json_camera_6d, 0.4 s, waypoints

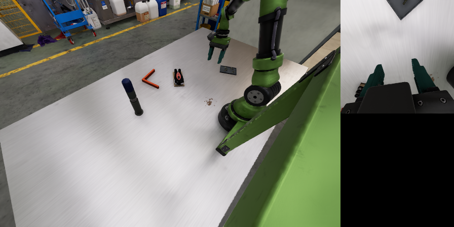R 277 -338 711, -1 68 74, 70 53 -48, 60. Camera 532, 0 -54 -84
{"arm": {"position": [0.277, -0.338, 0.711], "rotation": [0.712, -0.514, 0.478, 0.702, 0.528, -0.478], "gripper": 0.060}}

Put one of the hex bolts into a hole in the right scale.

{"arm": {"position": [0.412, -0.355, 0.757], "rotation": [0.952, -0.255, 0.169, 0.306, 0.795, -0.523], "gripper": 0.060}}
